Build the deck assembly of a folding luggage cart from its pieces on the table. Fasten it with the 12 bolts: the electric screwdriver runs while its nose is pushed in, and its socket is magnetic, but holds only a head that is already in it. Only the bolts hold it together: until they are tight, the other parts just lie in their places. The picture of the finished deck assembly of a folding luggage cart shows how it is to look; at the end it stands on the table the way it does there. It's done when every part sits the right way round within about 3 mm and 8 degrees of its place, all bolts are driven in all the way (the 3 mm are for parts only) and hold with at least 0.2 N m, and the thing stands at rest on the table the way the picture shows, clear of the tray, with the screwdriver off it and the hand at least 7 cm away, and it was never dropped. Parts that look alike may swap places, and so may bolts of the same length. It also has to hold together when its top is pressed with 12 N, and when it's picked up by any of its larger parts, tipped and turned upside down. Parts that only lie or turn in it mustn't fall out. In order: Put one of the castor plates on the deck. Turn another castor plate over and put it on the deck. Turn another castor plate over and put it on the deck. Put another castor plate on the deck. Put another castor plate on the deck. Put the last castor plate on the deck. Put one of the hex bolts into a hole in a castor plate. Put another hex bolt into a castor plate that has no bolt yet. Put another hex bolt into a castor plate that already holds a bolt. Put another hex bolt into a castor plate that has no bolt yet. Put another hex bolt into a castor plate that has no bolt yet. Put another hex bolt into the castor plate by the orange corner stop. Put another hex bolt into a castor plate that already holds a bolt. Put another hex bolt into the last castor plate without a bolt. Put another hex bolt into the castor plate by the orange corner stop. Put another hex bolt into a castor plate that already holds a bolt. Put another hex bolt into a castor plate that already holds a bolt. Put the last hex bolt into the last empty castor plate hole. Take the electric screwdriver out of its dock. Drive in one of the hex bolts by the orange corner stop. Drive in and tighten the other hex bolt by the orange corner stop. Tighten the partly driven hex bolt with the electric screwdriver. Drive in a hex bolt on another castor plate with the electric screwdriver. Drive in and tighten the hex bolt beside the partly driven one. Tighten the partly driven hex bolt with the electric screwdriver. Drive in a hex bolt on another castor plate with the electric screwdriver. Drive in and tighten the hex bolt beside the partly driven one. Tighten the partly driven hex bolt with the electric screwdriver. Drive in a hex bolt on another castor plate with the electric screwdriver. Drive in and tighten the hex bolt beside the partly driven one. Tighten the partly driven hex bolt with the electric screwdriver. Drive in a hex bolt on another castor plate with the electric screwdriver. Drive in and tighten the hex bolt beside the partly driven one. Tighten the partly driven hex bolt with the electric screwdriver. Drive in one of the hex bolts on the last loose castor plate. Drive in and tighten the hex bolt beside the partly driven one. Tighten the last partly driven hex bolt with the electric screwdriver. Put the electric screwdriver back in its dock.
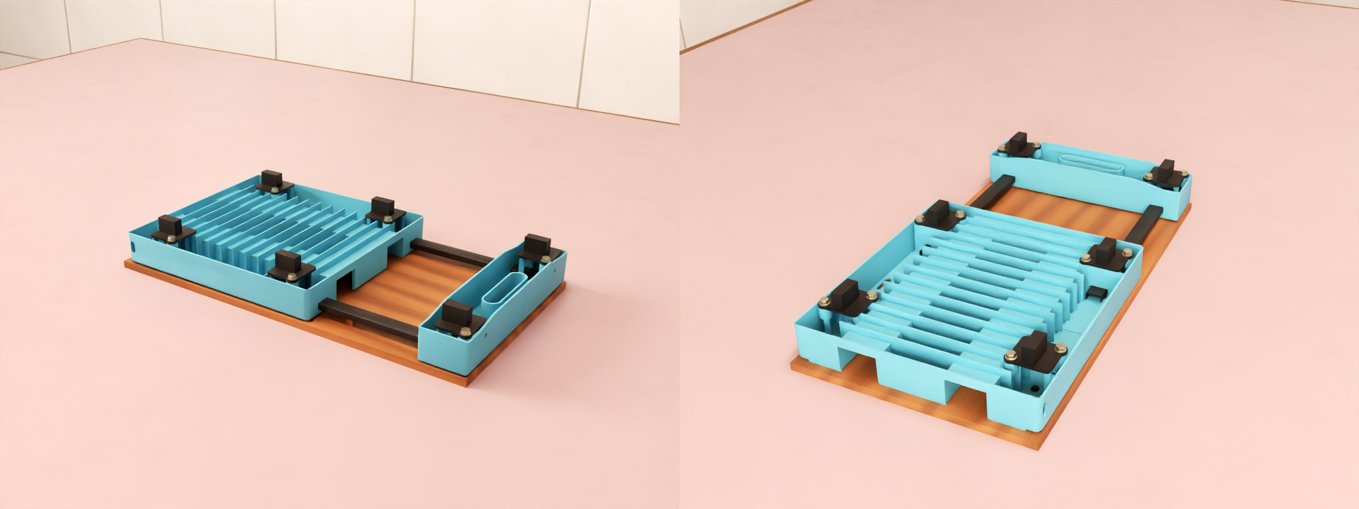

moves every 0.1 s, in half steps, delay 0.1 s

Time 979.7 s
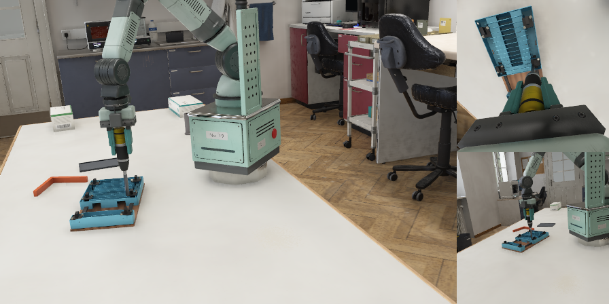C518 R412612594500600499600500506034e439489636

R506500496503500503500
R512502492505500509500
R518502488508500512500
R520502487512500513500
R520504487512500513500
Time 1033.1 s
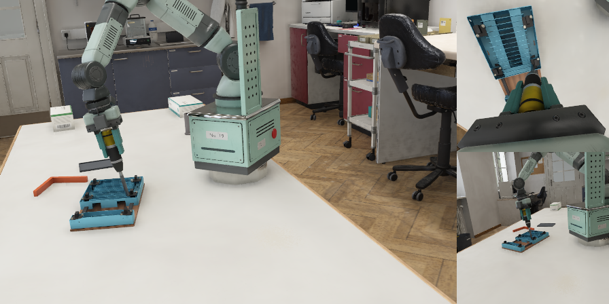C518 R405613594520598497598481507034e429498643

R475506503499500482500
R478508502498500484500
R478508502498500484500
R478510502498500484500
R478510502498500484500
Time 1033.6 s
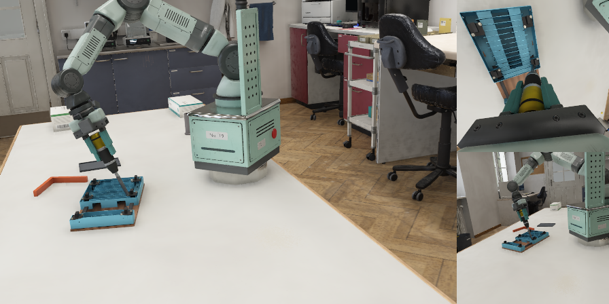C518 R399615595538592496592463508034e420509646

R478508502498502484500
R480504503497502486500
R484496502499500491500
R491488505500500494500
R499480513501500498500
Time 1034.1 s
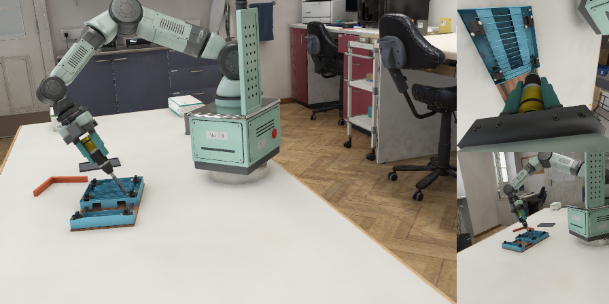C518 R395615596550587494587451508034e414519647

R504478523499500502500
R511476530501500509500
R518480535501500518500
R525482538503500525500
R531484541503500529500
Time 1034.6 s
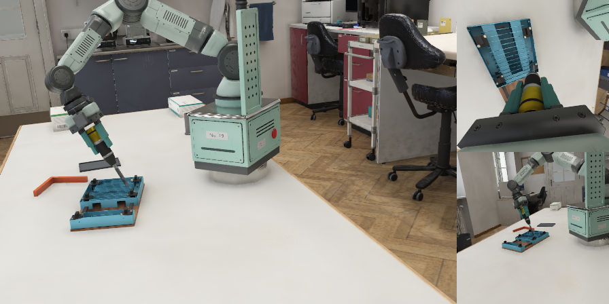C518 R397611603541591495591459507034e418511651

R531486541503500529500
R531488541503500529500
R531490541503500529500
R532492539503498529500
R527494539502498527500
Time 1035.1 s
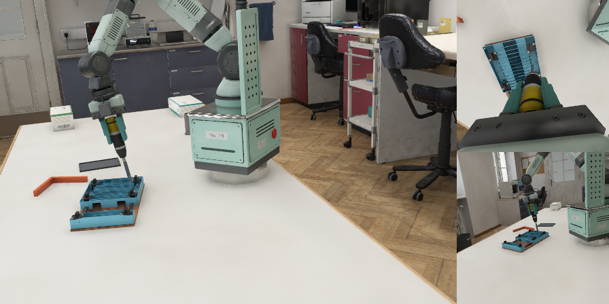C518 R406608613515599497599486506034e434491655

R522498537502498522500
R511500530501500513500
R505500519
R501500509501500503500
hold
